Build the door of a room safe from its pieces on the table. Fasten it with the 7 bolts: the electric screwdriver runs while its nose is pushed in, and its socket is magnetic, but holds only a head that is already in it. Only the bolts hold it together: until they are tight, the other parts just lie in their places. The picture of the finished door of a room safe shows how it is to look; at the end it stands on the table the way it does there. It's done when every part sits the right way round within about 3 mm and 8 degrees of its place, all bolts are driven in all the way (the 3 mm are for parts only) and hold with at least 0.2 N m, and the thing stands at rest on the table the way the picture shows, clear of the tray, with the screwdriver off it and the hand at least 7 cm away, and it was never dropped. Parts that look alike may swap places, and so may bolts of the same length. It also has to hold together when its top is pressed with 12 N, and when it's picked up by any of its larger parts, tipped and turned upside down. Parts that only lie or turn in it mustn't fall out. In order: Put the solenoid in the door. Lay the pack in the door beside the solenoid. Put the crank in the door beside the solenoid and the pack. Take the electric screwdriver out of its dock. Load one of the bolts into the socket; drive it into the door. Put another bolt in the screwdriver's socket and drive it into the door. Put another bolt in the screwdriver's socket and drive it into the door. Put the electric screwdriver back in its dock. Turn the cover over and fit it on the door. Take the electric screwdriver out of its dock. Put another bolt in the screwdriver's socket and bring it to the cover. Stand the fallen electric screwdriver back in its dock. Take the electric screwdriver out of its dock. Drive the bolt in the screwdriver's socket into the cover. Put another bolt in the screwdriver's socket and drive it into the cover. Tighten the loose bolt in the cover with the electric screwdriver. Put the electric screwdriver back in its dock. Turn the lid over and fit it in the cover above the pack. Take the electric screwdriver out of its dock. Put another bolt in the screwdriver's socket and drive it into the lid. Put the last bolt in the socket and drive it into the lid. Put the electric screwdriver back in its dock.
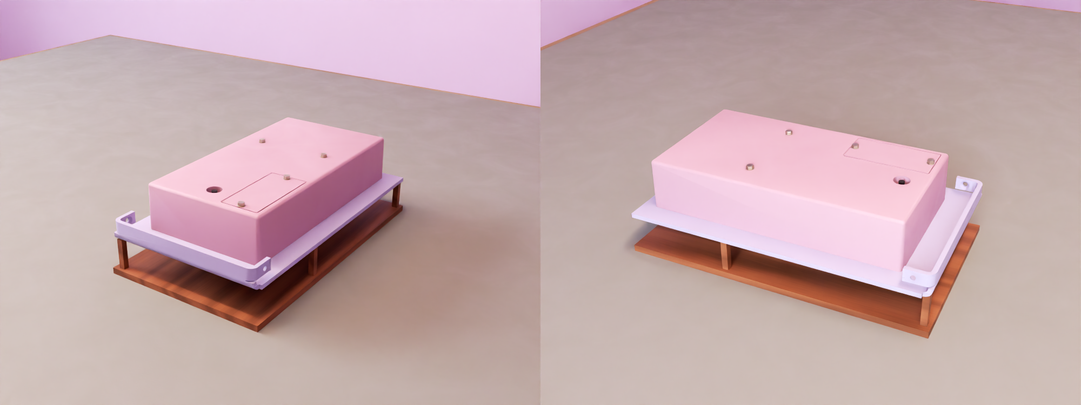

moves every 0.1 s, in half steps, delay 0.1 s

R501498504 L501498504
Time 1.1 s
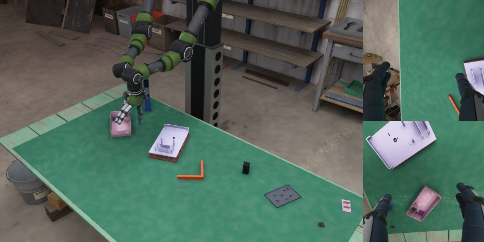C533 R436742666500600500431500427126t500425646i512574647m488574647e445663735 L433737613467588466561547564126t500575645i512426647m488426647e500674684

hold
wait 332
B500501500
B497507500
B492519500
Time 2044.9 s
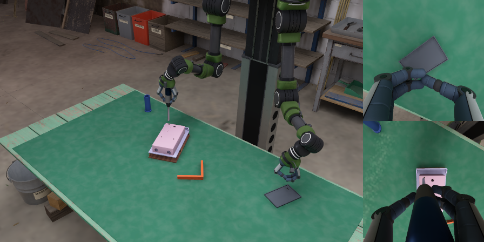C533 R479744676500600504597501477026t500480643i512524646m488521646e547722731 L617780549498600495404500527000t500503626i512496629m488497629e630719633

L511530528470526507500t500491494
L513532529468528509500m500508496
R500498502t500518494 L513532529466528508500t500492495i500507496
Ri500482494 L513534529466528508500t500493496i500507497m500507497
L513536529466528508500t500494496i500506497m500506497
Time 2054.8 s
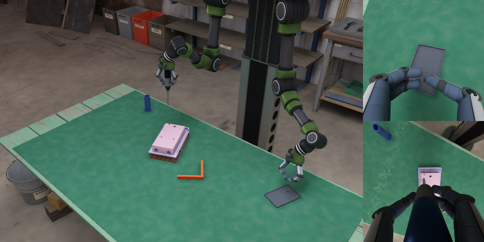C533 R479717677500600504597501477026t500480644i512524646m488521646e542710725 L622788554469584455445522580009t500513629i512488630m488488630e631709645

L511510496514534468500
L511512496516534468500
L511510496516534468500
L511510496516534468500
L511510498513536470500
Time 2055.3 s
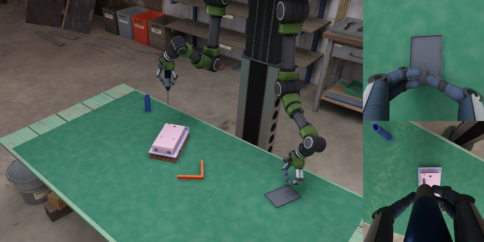C533 R479717676500600504597501477026t500480644i512524646m488521646e542710725 L624791554478592469467523592009t500514629i512488630m488487630e631708635

L511510496513536470500
L511510496513536470500
L511510498516534468500
L511510498514532468500
L509510497513530472500
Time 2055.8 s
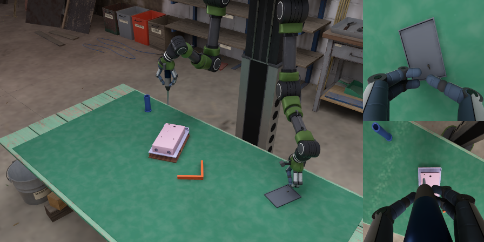C533 R479717676500600504597501477026t500480644i512524646m488521646e542710725 L627793553492598482495518598009t500514629i512488630m488487630e629705626

L506508499510526475500
L504506499509520481500
L504504501507516485500
Ri500482493
hold
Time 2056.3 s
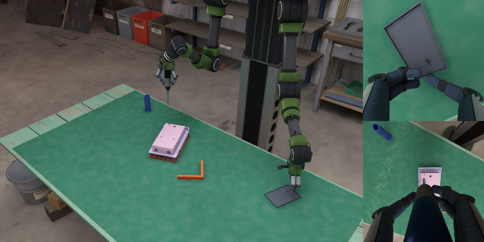C533 R479717676500600504597501477026t500480644i512524646m488521646e542710725 L628795553504599489513510599009t500514629i512488630m488487630e627703621

L502498500500502498500
Rm500486495
hold
L500498502
hold
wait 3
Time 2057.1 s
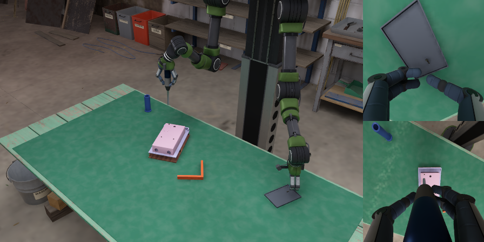C533 R479717676500600504597501477026t500480644i512524646m488521646e542710725 L628795553505599489514510599009t500514629i512488630m488487630e627703620

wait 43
L502498502500496500500
L501498504500486500500
L499498506500474500500
L497500508500464500500
L496500509500456500500
L496498509500450500500
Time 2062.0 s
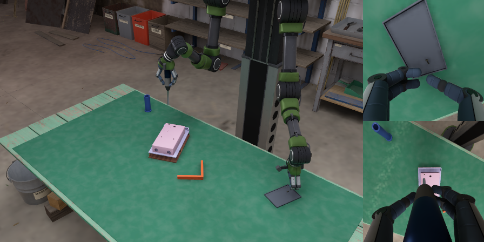C533 R479717676500600504597501477026t500480644i512524646m488521646e542710725 L628795553507599491497510599009t500514629i512488630m488487630e627703620

L496498509500448502500
L496498511500448502500
L496498509500448502500
L496498509500448500500
L497498508500446500500
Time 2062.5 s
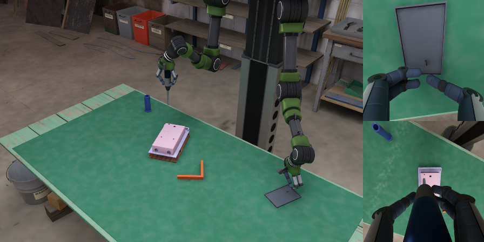C533 R479717676500600504597501477026t500480644i512524646m488521646e542710725 L627795555510599493463510592009t500514629i512488630m488487630e629703621

L496498509500446500500
L496498509500446500500
L496498509500448500500
L496498509500448502500
L496498509498448502500
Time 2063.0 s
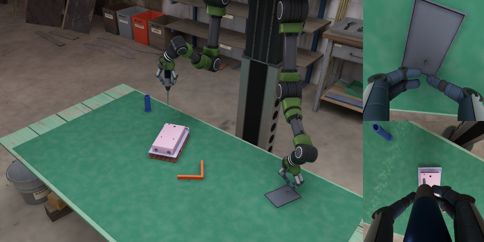C533 R479717676500600504597501477026t500480644i512524646m488521646e542710725 L626795556512599498433510573009t500514629i512488630m488487630e630704624

L496500509498448502500
L499500508500448500500
L499498508500448500500
Ri500482494 L496498509500448500500
L496498509500452500500
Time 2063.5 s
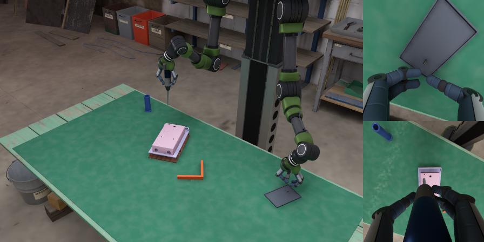C533 R479717676500600504597501477026t500480644i512524646m488521646e542710725 L626795558512599502411510545009t500514629i512488630m488487630e630706629

L497498508500456500500
L497498506500466500500
L497498506498474500500
L499498504498484500500
hold
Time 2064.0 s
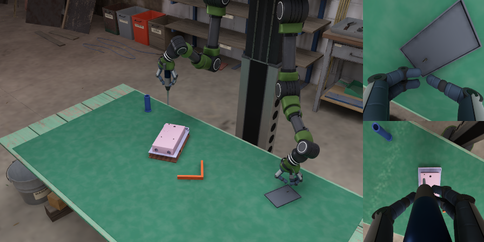C533 R479717677500600504597501477026t500480644i512524646m488521646e542710725 L625795559512599505403510524009t500514629i512488630m488487630e630707632

hold
L500500502500498502500
hold
hold
L502498502500500500500
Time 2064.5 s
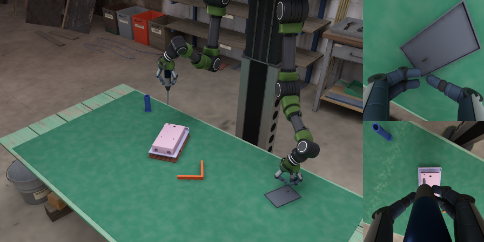C533 R479717676500600504597501477026t500480644i512524646m488521646e542710725 L625795559511599505403510522009t500514629i512488630m488487630e630707633

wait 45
L500504498
L501516492
L502528488500502500500
L504538487
L504540489500504500500
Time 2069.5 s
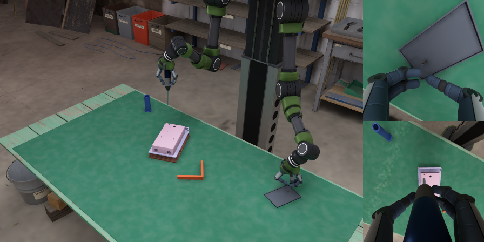C533 R479717677500600504597501477026t500480644i512524646m488521646e542710725 L625799557511599505403510523009t500514629i512488630m488487630e631706629

L503538494
L502532498
L502524502
L502516502
L502508502498500500500
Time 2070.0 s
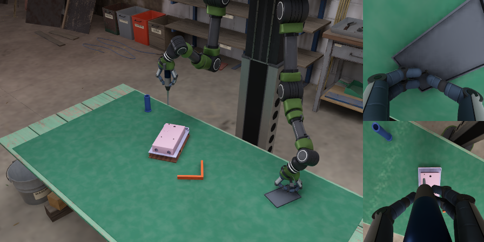C533 R479717676500600504597501477026t500480644i512524646m488521646e542710725 L625805556511599505403510524009t500513629i512488630m488487630e631704623

hold
hold
hold
Lt500501502
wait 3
Lt500502502
Lt500502502
Lt500503503
hold
hold
Lt500503503
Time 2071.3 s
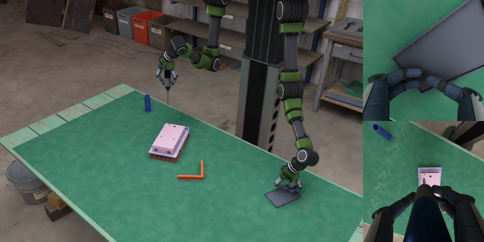C533 R479717677500600504597501477026t500480644i512524646m488521646e542710725 L625805556511599504403510524009t500513629i512488630m488487630e631704624

hold
hold
hold
Lt500504503
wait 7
L502502502t500503503
L502500502t500496501i500504500m500505500
Lt500495500
Lt500495499i500504500m500505500
Lt500495500i500505500m500505500
R502496502 Lt500499500i500502500m500502500
Lt500497499i500502499m500502499
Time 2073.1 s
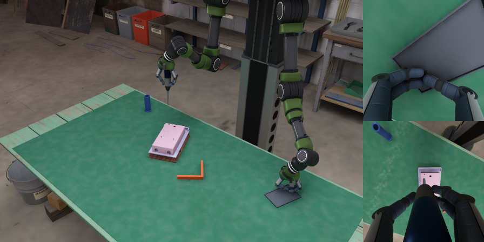C533 R479717676500600504597501477026t500480644i512524646m488521646e542710725 L626806556511599504403510524000t500506629i512493630m488494631e631704624

Lt500494496i500505497m500505497
Lt500490493i500508496m500508496
Lt500491494i500507496m500507496
Li500507496m500506496
Li500506497m500506497
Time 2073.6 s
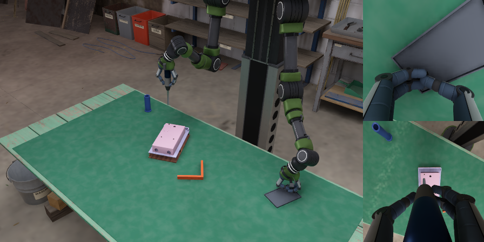C533 R479717676500600504597501477026t500480644i512524646m488521646e542710725 L626806556511599504403510524000t500502627i512496629m488497629e631704624

L500496502t500493495
L502494502
L502492502t500493496
L502492502
L500492502t500494496i500505497
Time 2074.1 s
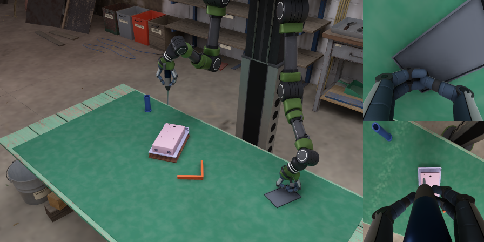C533 R479717676500600504597501477026t500480644i512524646m488521646e542710725 L626805556511599504403510524000t500502627i512496629m488497629e631704624

L500494502t500495497i500504498m500504498
hold
hold
hold
Lt500496497m500504498
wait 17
R505498497498500498500 L500492502t500495496i500505497m500505497
R514504478497500495500 L495480505500502502500t500494496
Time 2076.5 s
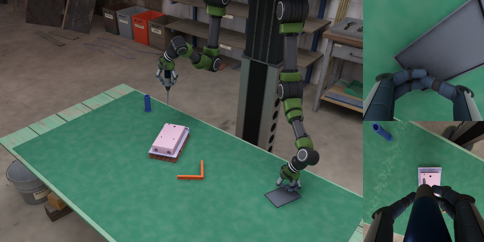C533 R479717676501600504597500477026t500480644i512524646m488521646e542710725 L626804556511599504403510524000t500503627i512497630m488497629e631704625

R524512454494500491500 L482466507499506508500
R540522424489500484500 L464458510498512514500
R550530403485500479500 L447454511497518520500
R556536392482500474500 L435456513498520522500
R559538387482500474500 L431456512498522524500
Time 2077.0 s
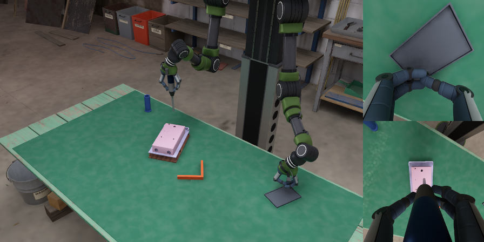C533 R487722662510599498597489477026t500480644i512524646m488521646e540709720 L618797557503600502405502531000t500503627i512497630m488497629e630706630

R561540385480500474500 L427460511498522524500
R561538383480500474500 L427462513498522524500
R563538383481500472500m500486496 L425464513498522524500
R562536379481500472500 L425464513498522524500
R562536377481500472500 L425466513497522526500
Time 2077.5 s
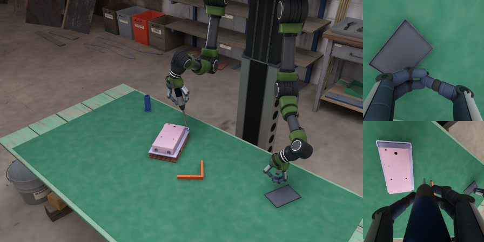C533 R499730638528595486593470480026t500480644i512524646m488521646e537707712 L604790559488599501411488545000t500503627i512497630m488497629e628707632

R560538377480500474500 L425466513497522526500
R562538379480502474500 L423466513497522526500
R562540381480502474500 L423466513497522526500
R559540383480502474500 L421468512497522526500
R558540380480500474500 L423470513498522524500
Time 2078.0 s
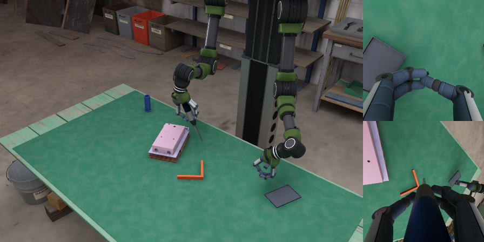C533 R511739614544586475586452484026t500480644i512524646m488521646e535704702 L588783561471596503422475558000t500503627i512497630m488497629e626707632

R557542382480500474500 L421470510496522524500
R557544382480500474500 L421470512496522524500
R557542386480502474500 L418470514495522526500
R556538392480502474500 L422472515498520524500
R551534406482502476500 L427474513498520522500
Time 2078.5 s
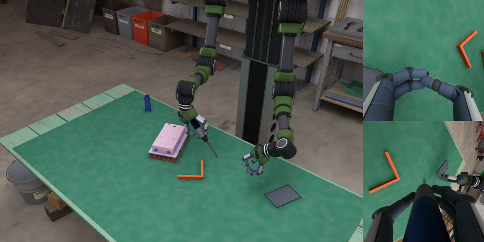C533 R523747590558574466576436491026t500479644i512523646m488521646e533698690 L572778563457590506436466569000t500503627i512497629m488497629e623706629

R544530425485502481500 L433480510498518520500
R536526447 L443490510499514518500
R528518466493502493500 L456502510498512514500
R517510485 L470508507
L481510507
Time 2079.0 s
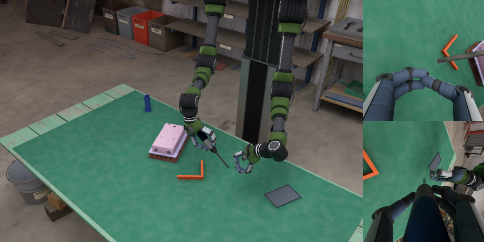C533 R530753579564566460570429494026t500479644i512523646m488521646e533694682 L561777565448585509448460575000t500503627i512497629m488497629e620704624

hold
hold
hold
hold
hold
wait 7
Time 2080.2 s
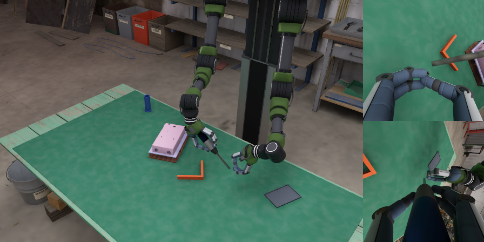C533 R531753579564566460570429494026t500479644i512523646m488521646e533694682 L560778565448585509448460576000t500503627i512497629m488497629e619704624

hold
hold
Rm500486495
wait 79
L498500502503500505500
L494502499506502511500
L491504496509504518500
L489504496510506522500
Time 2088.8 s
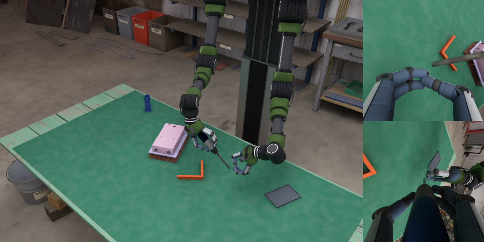C533 R531753579564566460570429495026t500479644i512523646m488521646e533694682 L559778564444582512451456575000t500503627i512497629m488497629e619702620

Ri500483494 L489504496510506522500
L491504496508504522500
L490500498507504516500
L488496500
L487492502
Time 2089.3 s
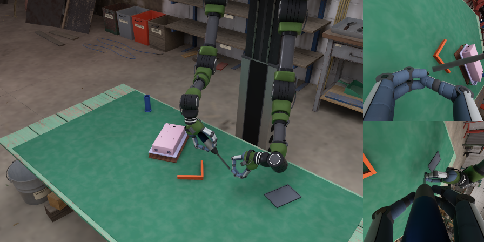C533 R531753579564566460570429494026t500479644i512523646m488521646e533694683 L557779563434573518460445573000t500502627i512497629m488497629e617695608

L491490505500500502500t500495497
L495492507
L497494508
Li500504498
L499498506
